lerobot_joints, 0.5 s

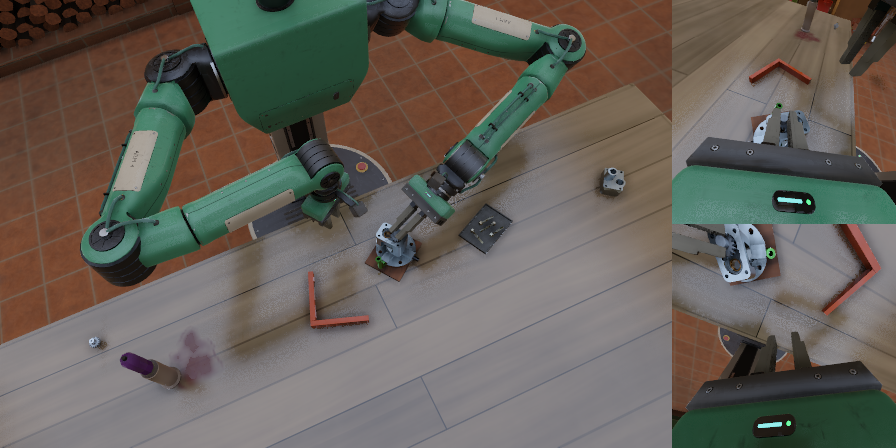R joints 95 29 -93 126 -86 87 -118, 408 -57 145, 0 0 -100, 57 -82 0, 22. L joints 59 57 -76 125 87 -30 -21, 483 70 105, 20 -85 -49, -97 -23 0, 11. Torso joints 539. Camera 897 -159 1062, -45 10 -88, 39 92 -9
{"right_j1.pos": 95.4, "right_j2.pos": 29.1, "right_j3.pos": -92.9, "right_j4.pos": 126.0, "right_j5.pos": -86.5, "right_j6.pos": 87.1, "right_j7.pos": -118.3, "right_grip.pos": 20, "left_j1.pos": 58.9, "left_j2.pos": 57.3, "left_j3.pos": -76.3, "left_j4.pos": 125.2, "left_j5.pos": 87.3, "left_j6.pos": -30.2, "left_j7.pos": -20.9, "left_grip.pos": 10, "t1.pos": 539.5}

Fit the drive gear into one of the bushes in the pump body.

{"right_j1.pos": 95.4, "right_j2.pos": 29.2, "right_j3.pos": -92.8, "right_j4.pos": 126.0, "right_j5.pos": -86.4, "right_j6.pos": 87.1, "right_j7.pos": -118.4, "right_grip.pos": 20, "left_j1.pos": 58.1, "left_j2.pos": 57.3, "left_j3.pos": -76.7, "left_j4.pos": 124.8, "left_j5.pos": 87.1, "left_j6.pos": -29.7, "left_j7.pos": -21.7, "left_grip.pos": 0, "t1.pos": 539.3}
